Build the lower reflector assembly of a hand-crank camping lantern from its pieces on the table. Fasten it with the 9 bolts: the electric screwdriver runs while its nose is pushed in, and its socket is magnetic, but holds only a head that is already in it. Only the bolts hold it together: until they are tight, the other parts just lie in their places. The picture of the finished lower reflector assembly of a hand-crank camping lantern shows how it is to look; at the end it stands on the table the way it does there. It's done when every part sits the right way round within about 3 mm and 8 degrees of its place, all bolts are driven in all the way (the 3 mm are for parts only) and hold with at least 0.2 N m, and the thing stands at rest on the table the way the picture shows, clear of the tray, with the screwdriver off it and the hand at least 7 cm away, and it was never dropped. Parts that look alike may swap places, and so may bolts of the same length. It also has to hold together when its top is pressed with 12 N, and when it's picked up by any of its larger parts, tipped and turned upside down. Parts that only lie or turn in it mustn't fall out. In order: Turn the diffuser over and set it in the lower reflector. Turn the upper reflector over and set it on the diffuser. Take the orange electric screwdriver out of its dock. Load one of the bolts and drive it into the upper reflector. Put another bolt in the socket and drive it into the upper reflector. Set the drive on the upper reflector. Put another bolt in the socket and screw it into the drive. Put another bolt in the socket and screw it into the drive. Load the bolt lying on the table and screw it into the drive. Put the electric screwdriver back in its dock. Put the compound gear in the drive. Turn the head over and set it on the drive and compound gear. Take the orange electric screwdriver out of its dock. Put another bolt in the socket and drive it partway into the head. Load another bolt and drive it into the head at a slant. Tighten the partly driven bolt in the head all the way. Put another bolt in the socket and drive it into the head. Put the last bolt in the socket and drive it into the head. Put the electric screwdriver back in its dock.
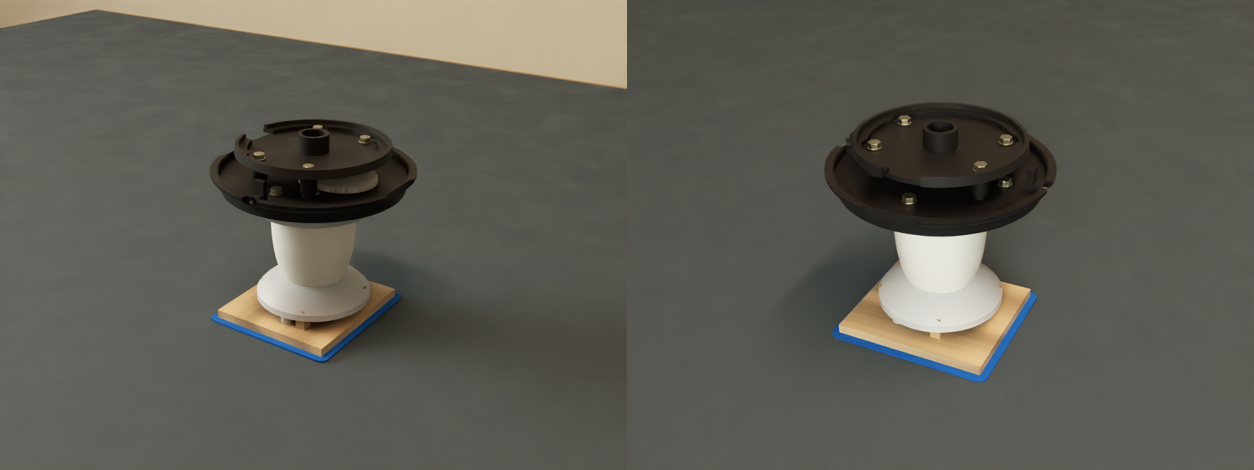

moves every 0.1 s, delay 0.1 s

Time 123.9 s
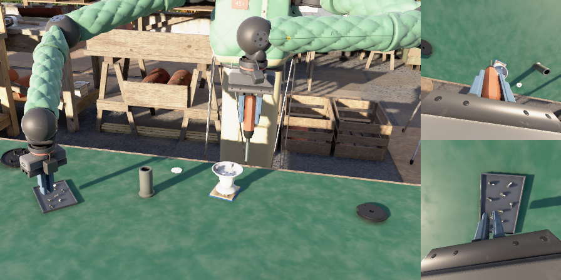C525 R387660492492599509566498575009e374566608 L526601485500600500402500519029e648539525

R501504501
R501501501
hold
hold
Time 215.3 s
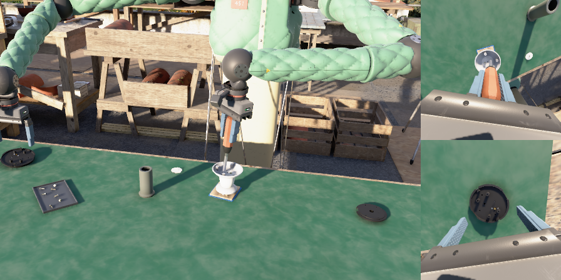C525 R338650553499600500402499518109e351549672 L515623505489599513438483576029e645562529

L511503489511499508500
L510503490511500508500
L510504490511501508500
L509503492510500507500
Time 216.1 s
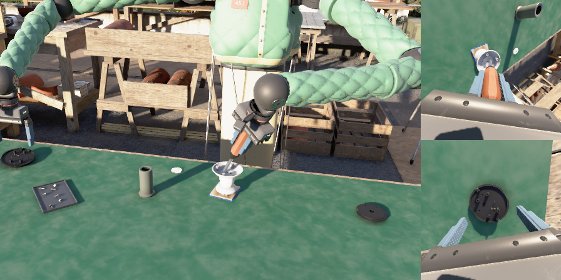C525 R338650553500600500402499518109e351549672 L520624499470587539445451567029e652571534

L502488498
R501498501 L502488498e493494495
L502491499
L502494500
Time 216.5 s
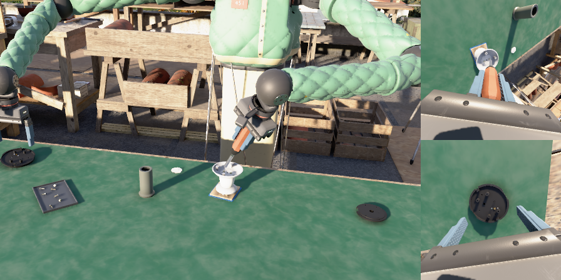C525 R338650553500600500402499518109e351549672 L521620498469587539444450567029e653568533

hold
L501497500
hold
L501497501
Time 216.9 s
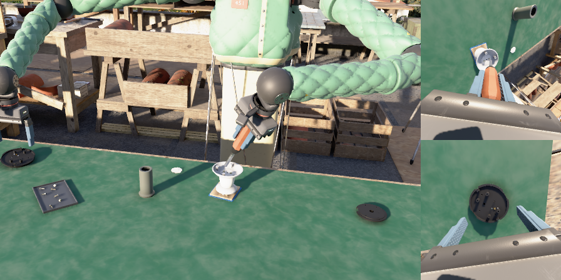C525 R338650553500600500402499518109e351549672 L521620497469587539444450567029e653568533

hold
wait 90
R501498501500499501500 L504497501500499500500
R501499500501498501500 L509496501500498499500
R502501499501496501500 L517494501499496497500
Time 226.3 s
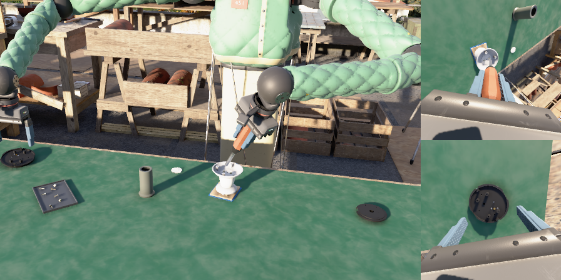C525 R338651553499600501401499517109e351550671 L523619498469587539443451566029e654568534

R503503499502492502500 L526491500498494494500
R502505499503490502500 L536488499497492492500
R502506498504488503500 L544486499496490491500
R503508498505487503500 L548485499496489491500e529481510
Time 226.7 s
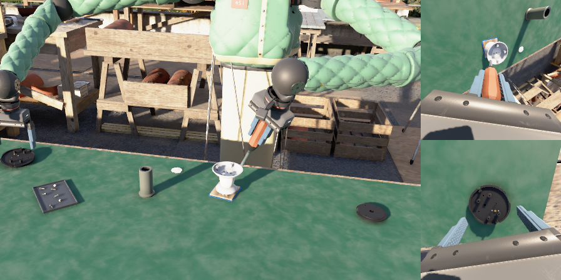C525 R339654552495600505400495502109e352552668 L537616496475592531430461560029e666562537

R503510497505487503500 L549485498496488491500
R502511498504488503500 L551485497495487490500
R501512499503491502500 L551485497495488491500
R500513501502495501500 L551484498495488491500e527482516
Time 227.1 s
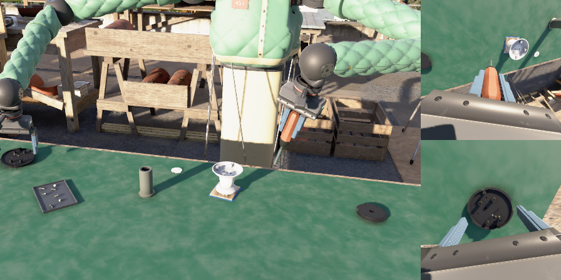C525 R339659551491599510402492484109e353556663 L559610494484597519416476548029e681554544

R500511502501498501500 L551485499495487492500
R500507502 L550485500494487492500
R501505502 L551486500493487492500
R501501501499500500460 L547486499494488493500
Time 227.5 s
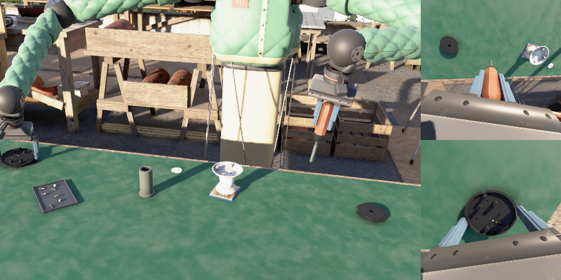C525 R339663551490599511402492482109e354558662 L582604493493599507406491532029e695546555

R501499501500500500460 L540489500495489494500
R501498501500500500460 L531491500496491495500e512491511
R501498500500500500490 L520493500497494497500
R500498501500500500490 L512495500498497498500
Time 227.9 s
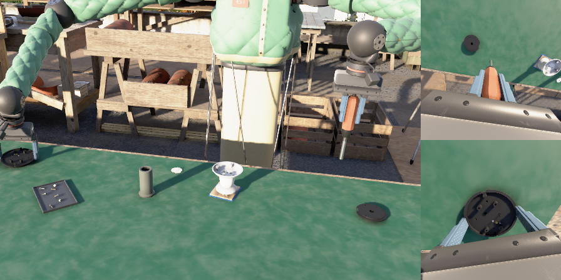C525 R339663551490599511402492482104e354557661 L595601492499600500402499519029e703542561

R501499501500500500490 L505498501
hold
R501498501
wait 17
R501495501
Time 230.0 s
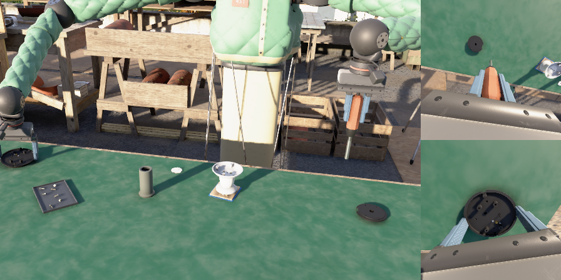C525 R339664551490599511402492482104e354557661 L596601492500600500402500518029e703542562

R501491501
R503486500500499500500
R506481499500497500500
R513479499500494500500
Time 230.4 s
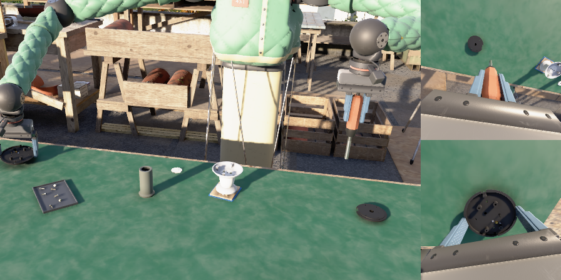C525 R340659551490599511402492480104e353556663 L596601492500600500402500518029e703542562

R521481498500491499500
R529485498501487498500
R534489497501484497500
R537492496501483497500
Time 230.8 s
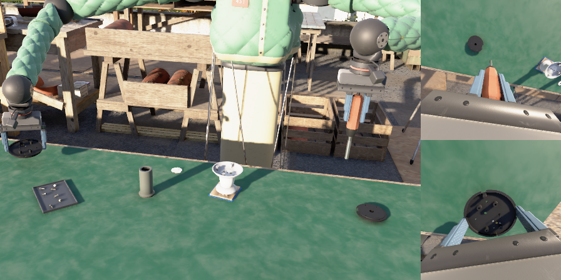C525 R351653550491599509407495462104e353554663 L596601492500600500402500518029e703542562

R538492496501482498500
R538492496500482498500
R539492496500483498500
R538493496501483498500e503505485
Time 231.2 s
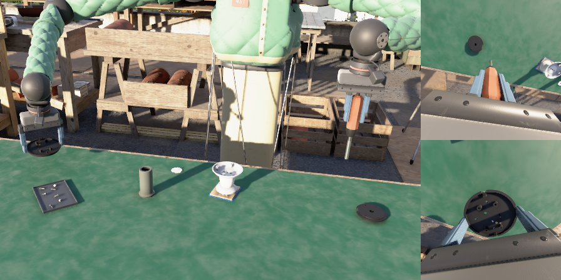C525 R367651547491599508421498439104e353555662 L596601492500600500402500518029e703542562

R538493496501482497500
R537493495501483497500
R536495495501483498500
R536494494500483498500
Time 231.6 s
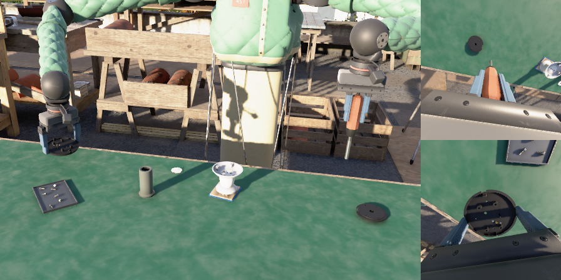C525 R383649544493599507440501420104e354557657 L596601492500600500402500518029e703542562

R538493494500482498500
R537492495500483498500
R538493496500483498500
R538494497500482498500
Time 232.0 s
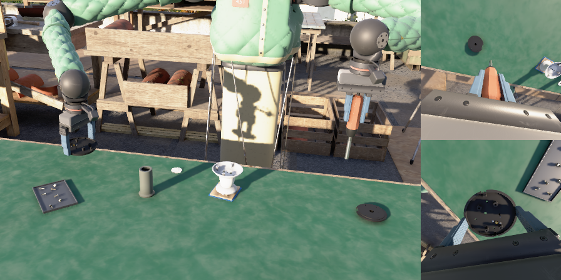C525 R400646541494600505463503407104e356560652 L596601492500600500402500518029e703542562

R538494498500482498500e507507479
R537494498500483498500
R538494497500482498500
R537494496500482499500
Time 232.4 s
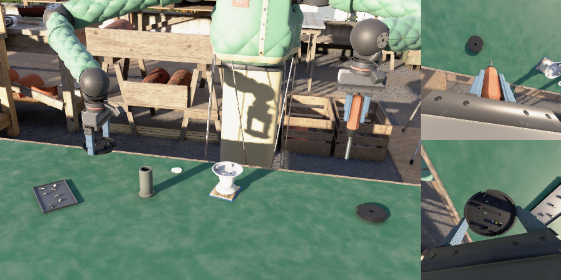C525 R416645539496600504489504401104e358562645 L597601492500600500402500518029e703542562

R538493496500482499500
R537493497500482498500
R538492497500482498500
R538492497500483499500
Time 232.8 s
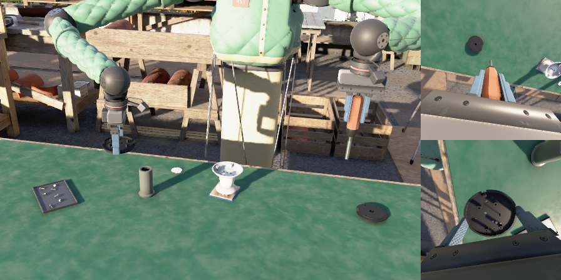C525 R433642537497600503517504402104e362566637 L597601492500600500402500518029e703542562

R537492497500483499500
R536493496500483498500e513506473
R535493496500483498500
R536493496499483499500
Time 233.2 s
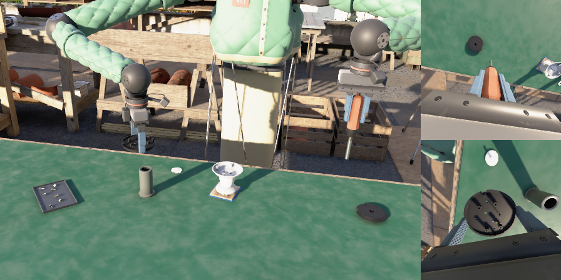C525 R449639534498600503543503410104e366568627 L597601492500600500402500518029e703542562

R537493496499482499500
R537494497500482499500
R538493497500483499500
R537493496499483499500
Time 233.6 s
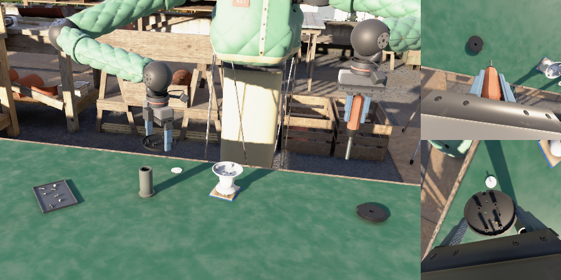C525 R466637532499600502565502424104e373571616 L597601492500600500402500518029e703542562

R535492495499483499500
R536492495499482499500
R536493496499482499500e521502471
R533494497500484499500
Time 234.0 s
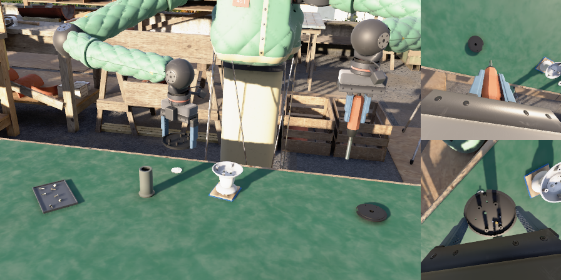C525 R482635529500600500583500445104e380573604 L597601492500600500402500518029e703542562

R530494497500486499500
R523496498499489499500
R515496499499493499500
R507497500500496499500
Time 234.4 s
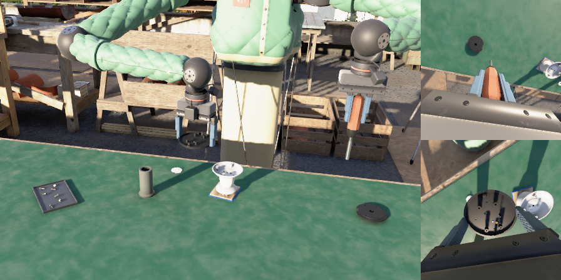C525 R493633528501600500591499460104e386573597 L597601492500600500402500518029e703542562

R502498501
hold
hold
hold
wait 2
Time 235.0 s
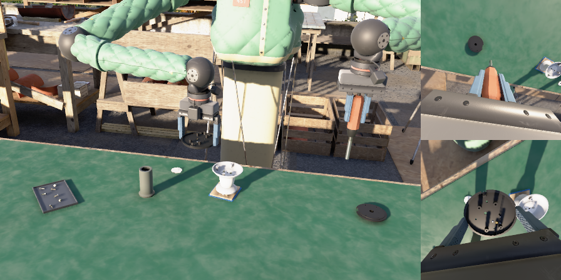C525 R494633528501600500592499461104e387573596 L597601492500600500402500518029e703542562

hold
hold
hold
R499498501
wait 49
R501499500
R504500498
R508501494
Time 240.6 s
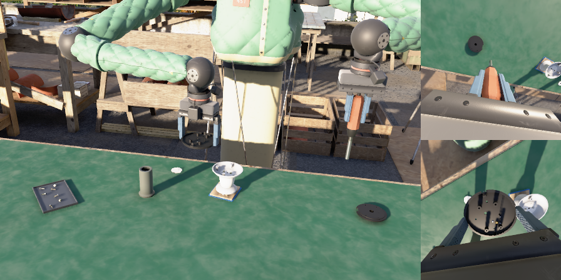C525 R495633527501600500592499461104e387574595 L597601492500600500402500518029e703542562

R513502489
R519503485
R523503481
R525502479499500500500
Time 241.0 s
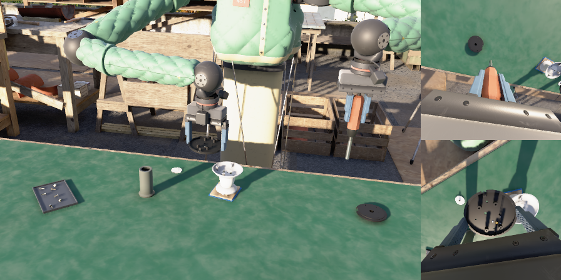C525 R502635520501600500592499461104e395576588 L597601492500600500402500518029e703542562

R525502478
R523503480
R520505482
R517507486499499499500
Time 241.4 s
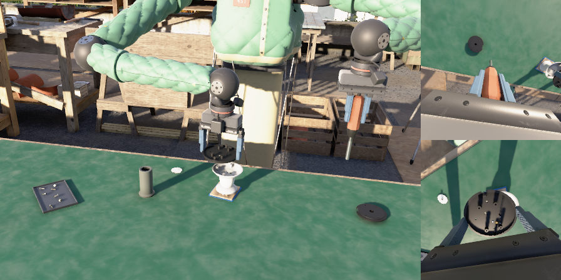C525 R513637510501600500592499461104e406578579 L597601492500600500402500518029e703542562

R511508492
R506509496
R501508499
R499507501
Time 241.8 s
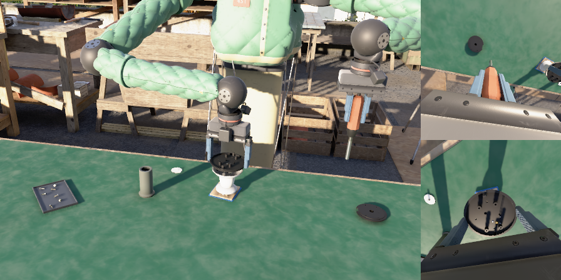C525 R516642507502600499592498462104e410580578 L597601492500600500402500518029e703542562

R499504502
R500501502
R500499501
hold
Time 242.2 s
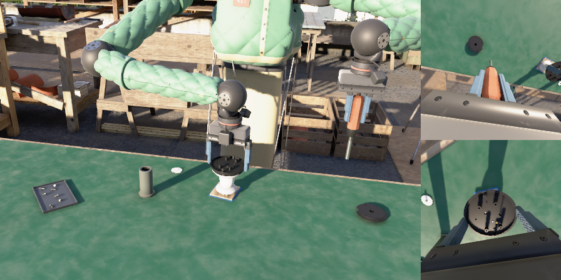C525 R516644507502600499592498462104e410581578 L597601492500600500402500518029e703542562

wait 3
R499499501
R499500502
R499501502500501500500
R499501502
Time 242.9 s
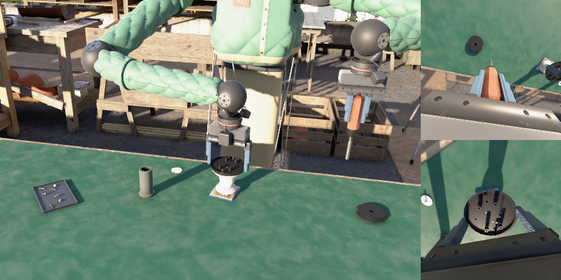C525 R516644508502600499592498461104e410581578 L597601492500600500402500518029e703542562

R499501501
R499502501
R499503502
R499502502
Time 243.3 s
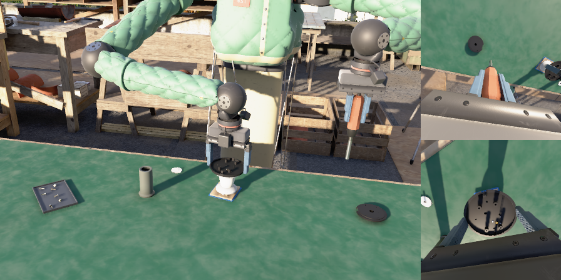C525 R516646508502600499592498461104e410582579 L597601492500600500402500518029e703542562

R499502501
R499502501
R499498501
hold
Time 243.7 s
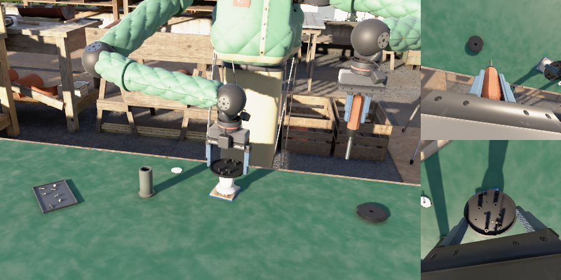C525 R516646508502600499592498461104e410582579 L597601492500600500402500518029e703542562

hold
hold
hold
hold
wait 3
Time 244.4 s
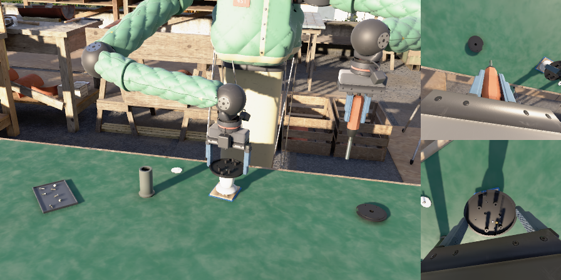C525 R516646508502600499592498461104e410582579 L597601492500600500402500518029e703542562

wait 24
R499499502500500500514
hold
hold
hold
R499497501
R499493501
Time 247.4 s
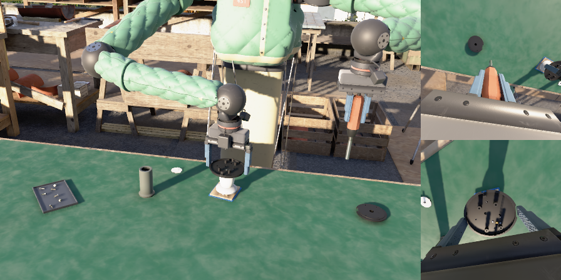C525 R516646508502600499592498461110e410582579 L597601492500600500402500518029e703542562

R498488501
R494482500
R487479499500500500460
R477479498501500500460
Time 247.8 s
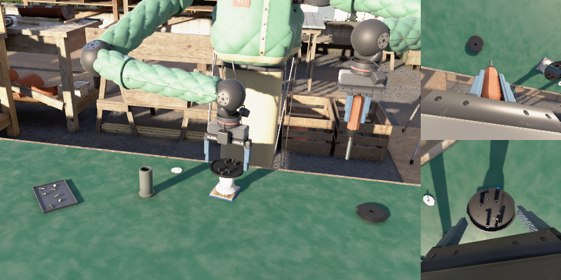C525 R514641507502600499592498461110e407579579 L597601492500600500402500518029e703542562

R467483498501500499460
R457488496501500499460
R450492494501499500460
R449496493502499500460
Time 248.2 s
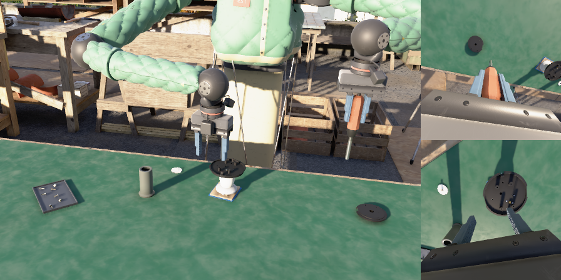C525 R499635506502600501592498461051e396574586 L597601492500600500402500518029e703542562

R448499493502500499468
R448501493
R449503493501500500500
R448504494501500500500e485492513
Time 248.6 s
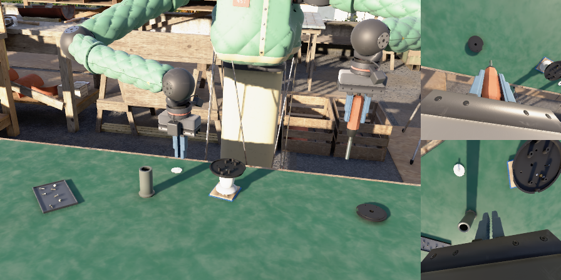C525 R476635503503600503592498462007e386571595 L597601492500600500402500518029e703542562

R450506495501499500500
R449507494501499500500
R449509494502500499500
R447509494
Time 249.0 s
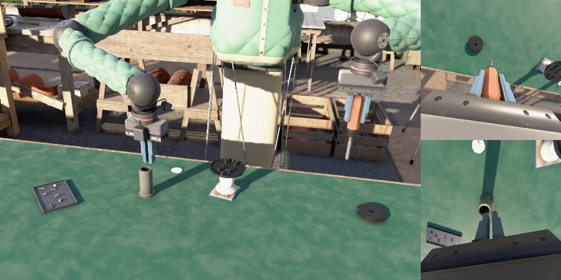C525 R454638500504600505593499462007e379568603 L597601492500600500402500518029e703542562

R447510494501500500500
R448511495501500500500
R447512495501500500500e497498504
R448513495501500500500
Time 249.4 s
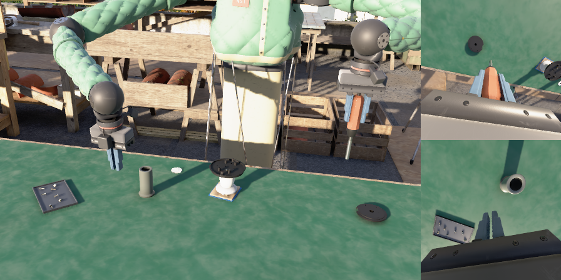C525 R430644497505600508593498462007e375566608 L597601492500600500402500518029e703541562

R450514495501499500500
R451518495
R455519494501500500500
R461520495
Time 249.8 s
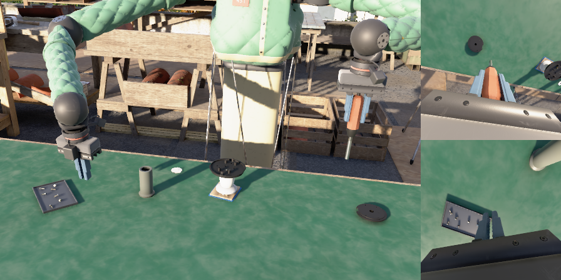C525 R409651495505599510593499463007e374567610 L597601492500600500402500518029e703541562

R471519496500500500500
R481517497
R490515499500500500500
R496510500
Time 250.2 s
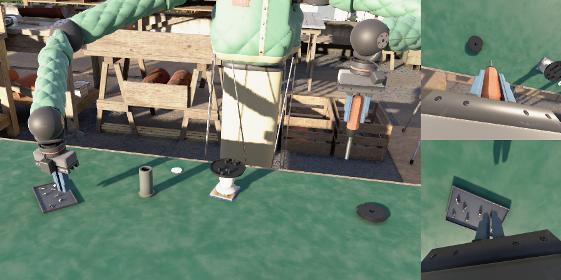C525 R397660493506599511593499463007e376570609 L597601492500600500402500518029e703541562

R499504500e508503489
hold
hold
hold
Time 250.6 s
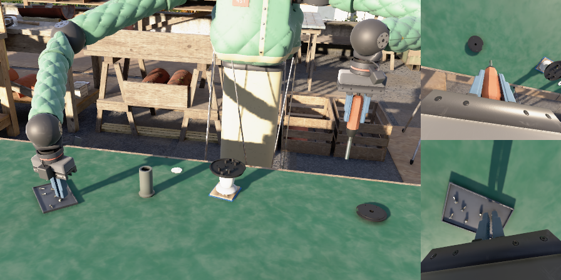C525 R396662493506599511593499463007e377570609 L597601492500600500402500518029e703541562

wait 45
R501499501
R501500501
R501501501
R500501501500501500500
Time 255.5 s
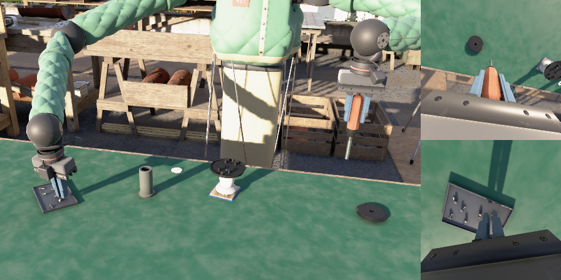C525 R397663493506599511593499463007e377571608 L597601492500600500402500518029e703541562

R501502501
R501503501
R501503501
R500502501
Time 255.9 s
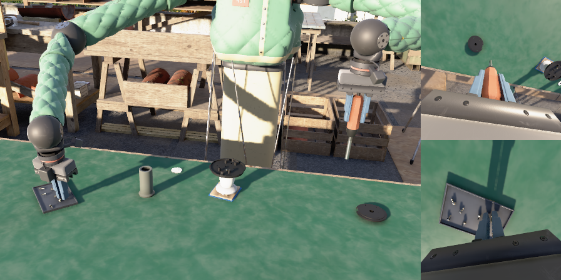C525 R397665493506599511592499462007e377571608 L597601492500600500402500518029e703541562

R500502501
R499502501
R500498501
hold
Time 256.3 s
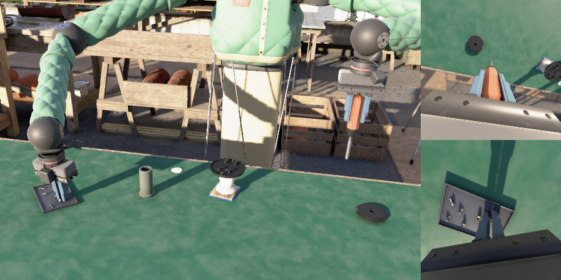C525 R397665493506599511592499462007e377572608 L597601492500600500402500518029e703541562

hold
hold
hold
hold
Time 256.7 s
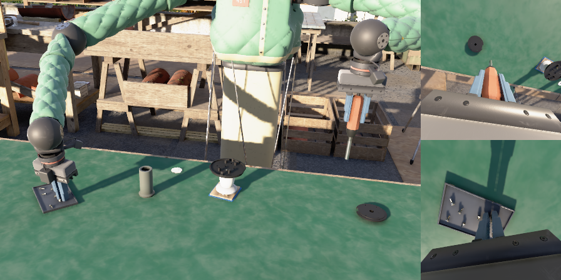C525 R397665493506599511592499462007e377572608 L597601492500600500402500518029e703541562

R500498501500500500493
hold
R500499501
hold
hold
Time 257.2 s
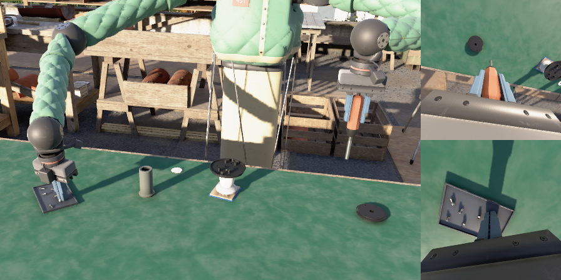C525 R397665493506599511592499462001e377572608 L597601492500600500402500518029e703541562

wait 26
R500498501
R500495501
R501491501
R504485502498499500500
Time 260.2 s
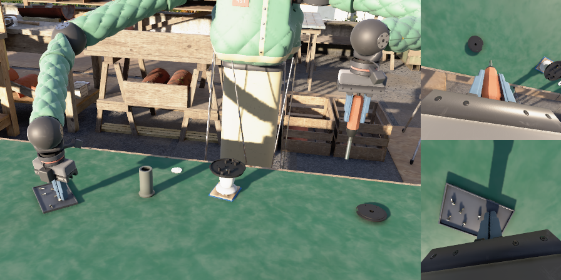C525 R397664493506599511592499462002e377571608 L597601492500600500402500518029e703541562

R508480503497498499500
R514477505494497497500 L498497502
R521476506491495496500 L496497502
R528478506488493495500 L486497503500498500500
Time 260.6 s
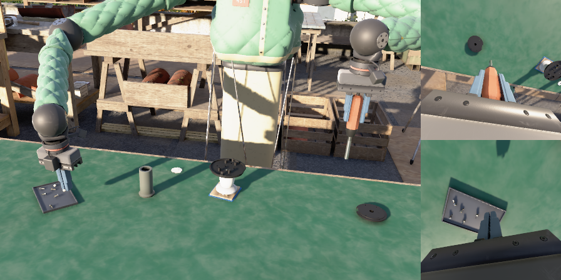C525 R403655494508600502594493467002e372568615 L596601492500600500402500518029e703542562

R534480506487492494500 L475497505500497500500
R535483507486492495500 L463497506500496500500
R535484507486492495500e493500514 L454497507500494500500
R533485507485492495500 L449498508500493500500e462508467
